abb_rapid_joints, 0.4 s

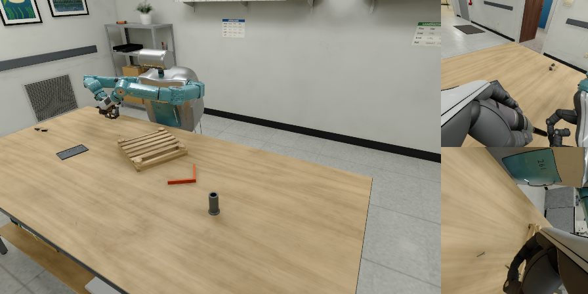R joints 122 73 -91 128 116 -59 -87, 481 -199 112, 57 17 -80, -53 83 -20, 0, tips 18 39 106, 19 51 108, 6 45 63. L joints 120 8 -82 72 116 -61 43, 542 -139 205, -56 -43 -71, -76 61 23, 25, tips 19 -27 124, 24 -67 124, 6 -67 124. Torso joints 106. Base. Camera 1680 975 761, -82 -31 -49, -34 94 -2
T_ROB_R: MoveAbsJ [122.2,73.1,-91.4,127.6,116.4,-59.2,-86.6], vmax, fine, tool0;
T_ROB_R: g_MoveTo 0.0;
T_ROB_R: Set_thumb [17.6,38.9,105.8];
T_ROB_R: Set_index [19.2,51.4,107.6];
T_ROB_R: Set_middle [6.4,44.7,62.9];
T_ROB_L: MoveAbsJ [119.6,7.8,-81.7,71.8,115.8,-61.0,43.1], vmax, fine, tool0;
T_ROB_L: g_MoveTo 25.2;
T_ROB_L: Set_thumb [19.5,-26.6,123.9];
T_ROB_L: Set_index [23.8,-67.0,124.2];
T_ROB_L: Set_middle [6.0,-66.5,123.5];
Set_torso [105.8];
Set_base [0.0,0.0,0.0];

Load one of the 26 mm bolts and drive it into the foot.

T_ROB_R: MoveAbsJ [122.3,73.1,-91.3,127.8,116.4,-59.3,-86.4], vmax, fine, tool0;
T_ROB_R: g_MoveTo 0.2;
T_ROB_R: Set_thumb [17.8,42.9,103.7];
T_ROB_R: Set_index [19.6,47.6,105.3];
T_ROB_R: Set_middle [6.3,43.9,63.5];
T_ROB_L: MoveAbsJ [119.2,7.5,-82.1,72.7,115.0,-60.0,44.0], vmax, fine, tool0;
T_ROB_L: g_MoveTo 10.3;
T_ROB_L: Set_thumb [21.2,-57.6,111.8];
T_ROB_L: Set_index [21.6,-51.1,119.2];
T_ROB_L: Set_middle [5.0,-50.3,114.4];
